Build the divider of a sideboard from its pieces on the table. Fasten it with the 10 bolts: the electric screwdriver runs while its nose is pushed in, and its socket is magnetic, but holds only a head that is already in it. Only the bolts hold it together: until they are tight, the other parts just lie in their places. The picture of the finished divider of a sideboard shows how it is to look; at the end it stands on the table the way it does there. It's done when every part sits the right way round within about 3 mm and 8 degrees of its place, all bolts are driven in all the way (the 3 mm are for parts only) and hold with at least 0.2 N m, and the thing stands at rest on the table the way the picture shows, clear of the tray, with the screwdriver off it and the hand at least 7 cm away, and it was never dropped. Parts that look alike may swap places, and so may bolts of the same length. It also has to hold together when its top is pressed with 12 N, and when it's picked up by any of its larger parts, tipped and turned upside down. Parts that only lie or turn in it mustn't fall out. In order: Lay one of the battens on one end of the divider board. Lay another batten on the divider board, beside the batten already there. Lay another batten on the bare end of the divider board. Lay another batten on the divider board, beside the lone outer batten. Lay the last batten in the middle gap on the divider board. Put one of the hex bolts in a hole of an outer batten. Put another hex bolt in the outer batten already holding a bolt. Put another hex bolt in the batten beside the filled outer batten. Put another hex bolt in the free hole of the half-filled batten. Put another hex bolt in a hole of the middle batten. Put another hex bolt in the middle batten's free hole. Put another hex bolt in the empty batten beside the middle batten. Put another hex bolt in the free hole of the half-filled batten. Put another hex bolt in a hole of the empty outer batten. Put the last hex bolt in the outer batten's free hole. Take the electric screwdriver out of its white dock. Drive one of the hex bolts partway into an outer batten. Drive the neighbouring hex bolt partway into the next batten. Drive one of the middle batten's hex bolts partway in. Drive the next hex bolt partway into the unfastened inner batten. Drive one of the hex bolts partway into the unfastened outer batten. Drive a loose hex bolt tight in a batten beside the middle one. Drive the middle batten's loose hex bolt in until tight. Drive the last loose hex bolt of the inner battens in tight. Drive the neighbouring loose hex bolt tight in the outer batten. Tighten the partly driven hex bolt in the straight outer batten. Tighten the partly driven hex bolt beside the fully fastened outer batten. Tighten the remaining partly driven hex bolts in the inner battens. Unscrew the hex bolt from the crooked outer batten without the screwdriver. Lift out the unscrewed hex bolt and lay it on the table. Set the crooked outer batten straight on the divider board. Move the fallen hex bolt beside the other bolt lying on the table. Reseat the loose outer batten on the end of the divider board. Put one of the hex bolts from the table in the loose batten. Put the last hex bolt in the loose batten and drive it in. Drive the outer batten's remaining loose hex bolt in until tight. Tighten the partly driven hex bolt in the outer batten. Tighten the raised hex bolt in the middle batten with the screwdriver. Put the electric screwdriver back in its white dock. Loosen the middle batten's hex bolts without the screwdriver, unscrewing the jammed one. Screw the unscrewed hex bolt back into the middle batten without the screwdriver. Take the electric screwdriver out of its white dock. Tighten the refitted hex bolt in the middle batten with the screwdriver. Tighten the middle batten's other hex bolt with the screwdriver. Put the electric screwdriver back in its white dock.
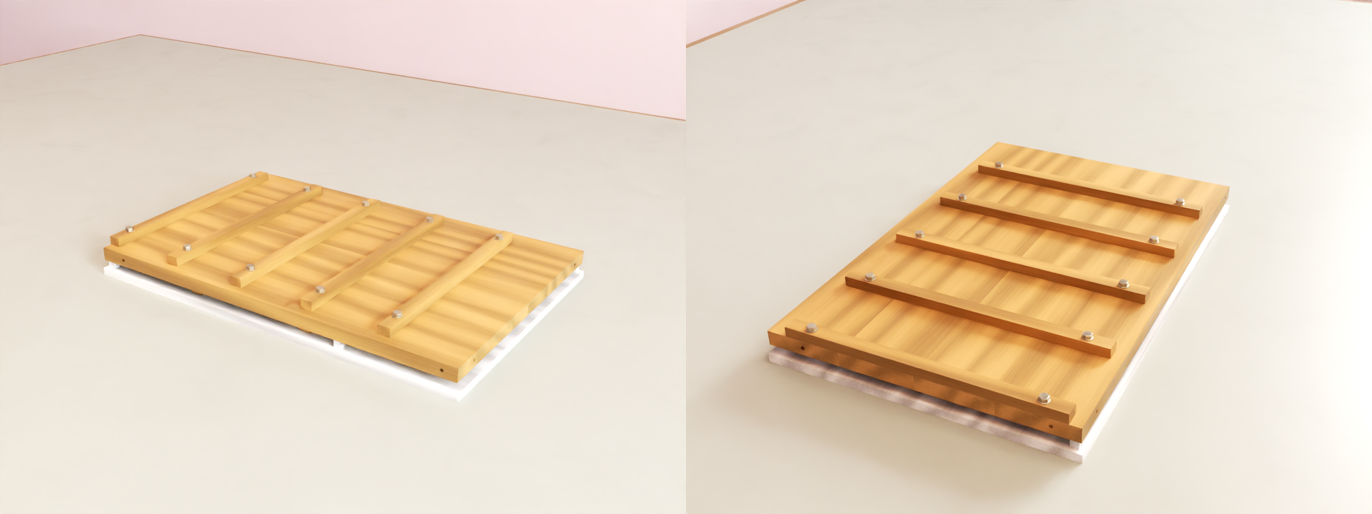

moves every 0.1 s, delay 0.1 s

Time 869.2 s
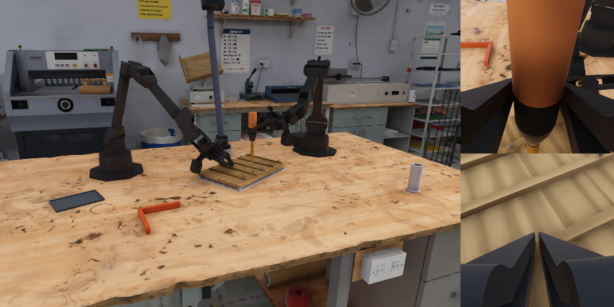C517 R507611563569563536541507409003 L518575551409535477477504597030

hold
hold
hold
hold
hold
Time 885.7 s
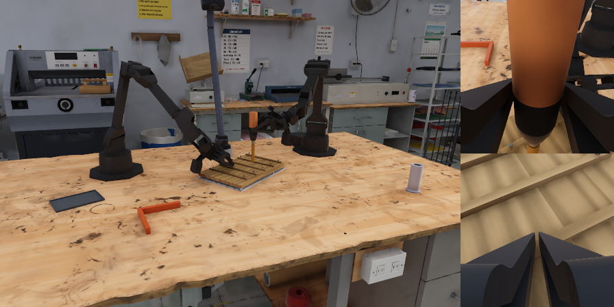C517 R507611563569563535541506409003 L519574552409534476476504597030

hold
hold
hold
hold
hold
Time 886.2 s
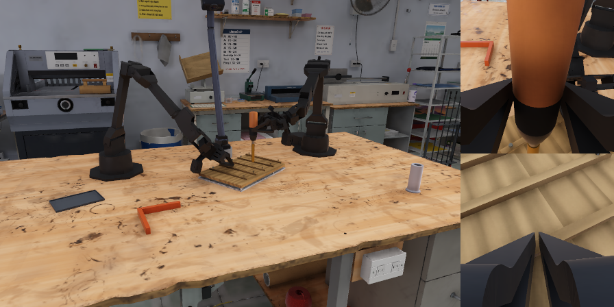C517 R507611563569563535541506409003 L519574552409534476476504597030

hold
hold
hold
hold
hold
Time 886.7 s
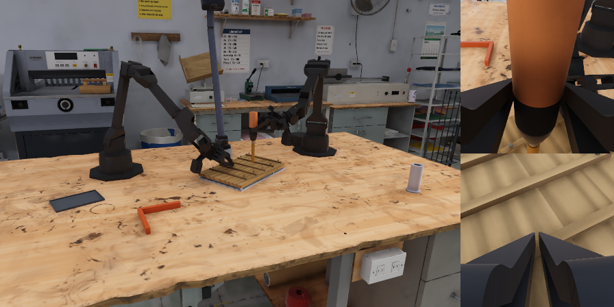C517 R507611563569563535541506409003 L519574552409534476476504597030

hold
hold
hold
hold
hold
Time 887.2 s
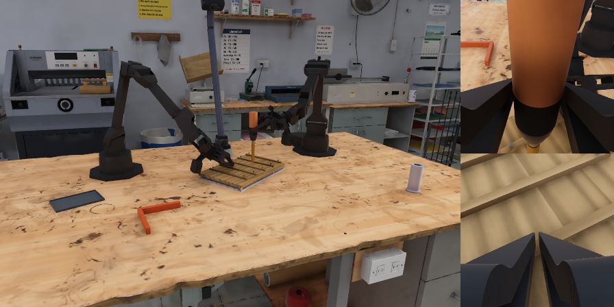C517 R507611563569563535541506409003 L519574552409534476476504597030

L499484501497500502500
L501494500498500502500
L502503500499500502500
L504510501499501503500
L504513501500502503500
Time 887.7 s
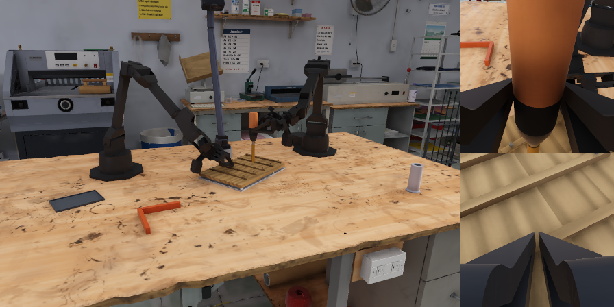C517 R507611563569563535541506409003 L519576552409534477477505597030

L503508499499504502500
L501502498499505502500
L500498498499505502500
L499494498498504502500
hold
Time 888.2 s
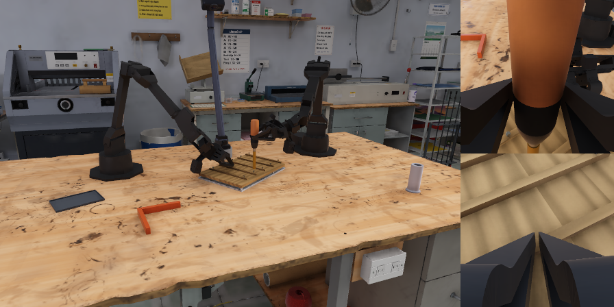C517 R507611563569563535541506409003 L521582553408534482482503598030

hold
hold
hold
hold
hold
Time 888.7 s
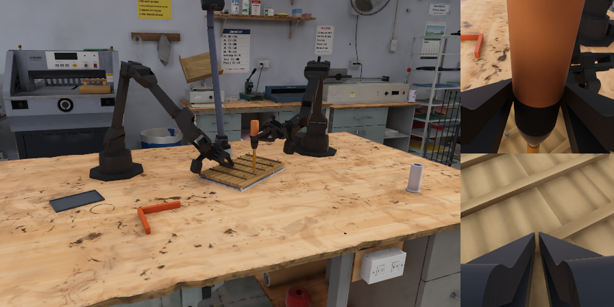C517 R507611563569563535541506409003 L521582553407534483483503599030

hold
hold
hold
hold
hold
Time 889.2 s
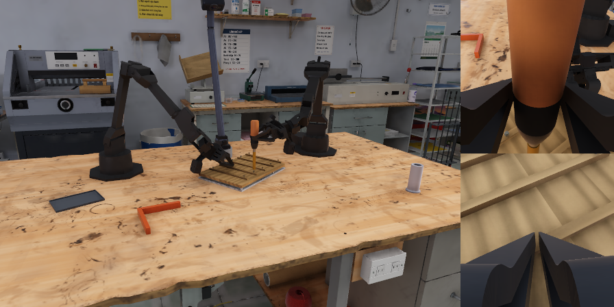C517 R507611563569563535541506409003 L521582553407534483483503599030

hold
L499490496497501502500
L499491497498502502500
L499494496498503502500
L500495496498504502500
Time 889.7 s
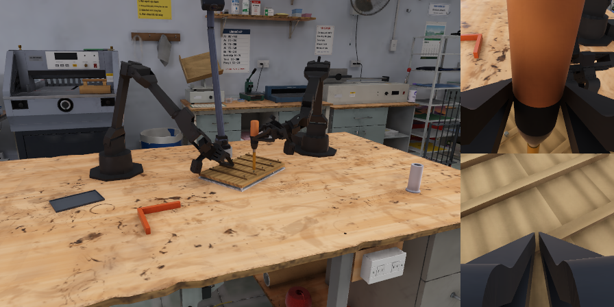C517 R507611563569563535541506409003 L521583553407534485485503599030

L500496496498504502500
L500495496498504501500
L500498497
L500501497500501500500
L500505498500500499500
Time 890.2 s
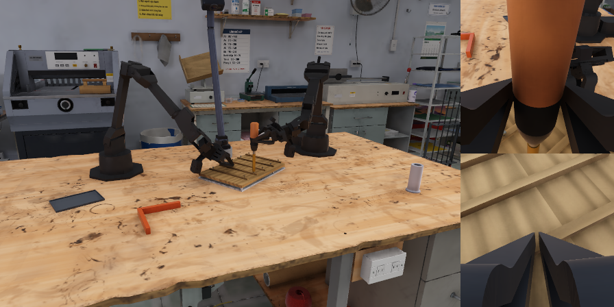C517 R507611563569563535541506409003 L521585553407534489489503599030

L501508498501500498500
L501508499
hold
hold
hold
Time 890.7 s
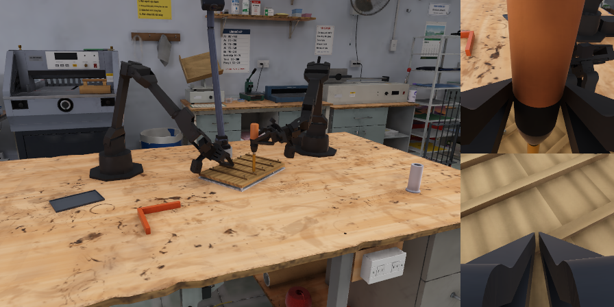C517 R507611563569563535541506409003 L521586553407534489489502599030

hold
hold
hold
L501508499
L501509499
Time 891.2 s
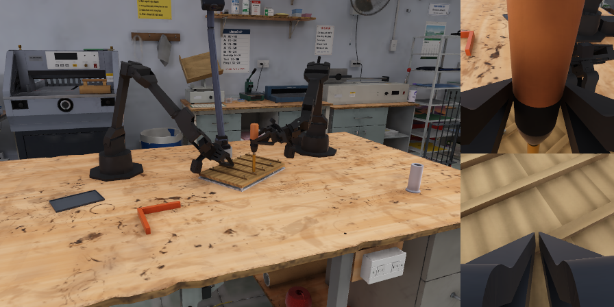C517 R507611563569563535541506409003 L521586553407534489489502599030

L501509499500500497500
hold
L501508500500500497500
hold
hold
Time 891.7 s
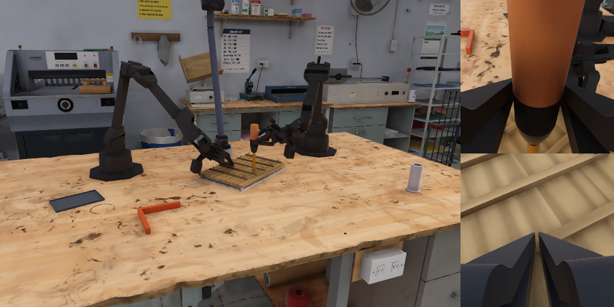C517 R507611563569563535541506409003 L521586553407534489489501599030

hold
hold
L500497500498500500500
L499483499495500502500
L498475499494499503500
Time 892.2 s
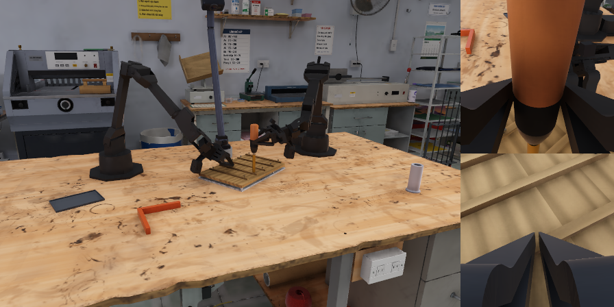C517 R507611563569563535541506409003 L521586553407534489489501599030

L498472500
L498465499493498502500
L497454497
L492445489492493504500
R496507501 L483443479492487504500
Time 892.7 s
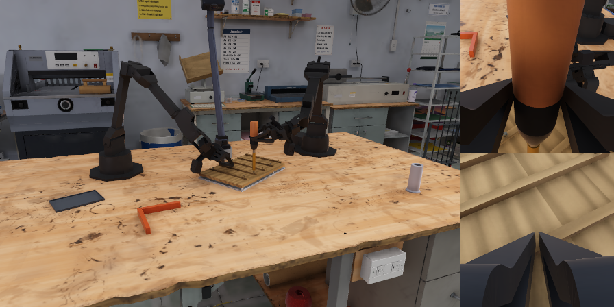C517 R507611563569563535541506409003 L520581552407534486485502599030

R499499501499499500500 L473454469493481504500
R504487501499499497500 L466466462496478504500
R505479500499499496500 L469475467497481504500
R505473499 L479486476498487503500
R499469493500501496500
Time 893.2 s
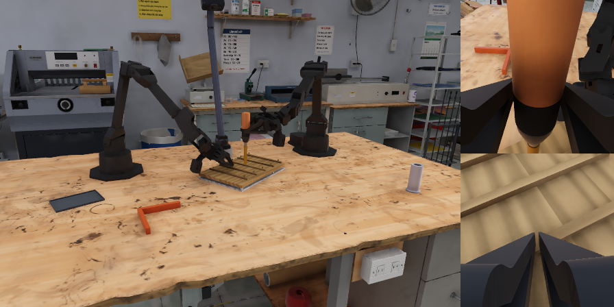C517 R507611563568564536541507409003 L511573541413533464464505593030

R491468485500503496500 L496487491
R482475474499507497500
R474486465499509497500
R477499468499509498500
R484510476499507499500 L498486497
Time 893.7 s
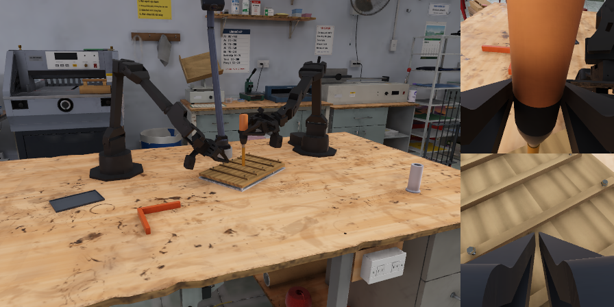C517 R501606555571563531535506407003 L509574539414533461460505592030

R492512488
R497511495
R499509497
hold
R500503498
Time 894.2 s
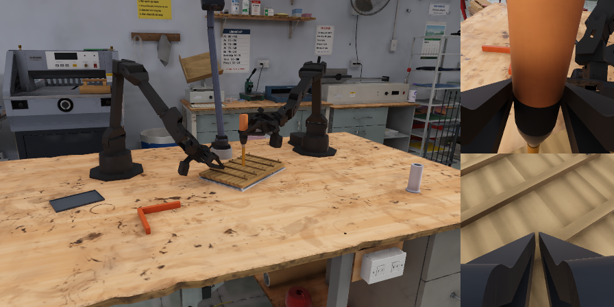C517 R498610551573563528532505405003 L509574539414533461460505592030

R498503499500501501500
R497505500500501502500
R496507500500500503500
R495508500
hold
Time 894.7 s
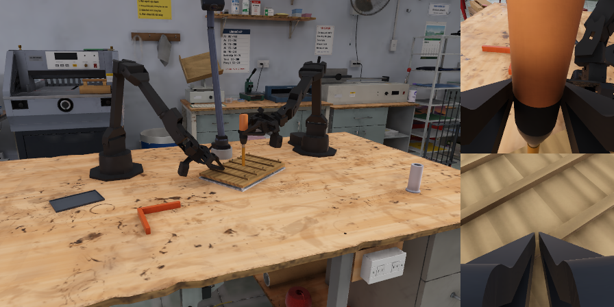C517 R498611551572563528530507405003 L509574539414533461460505592030

L498486497498499502500
hold
hold
hold
hold
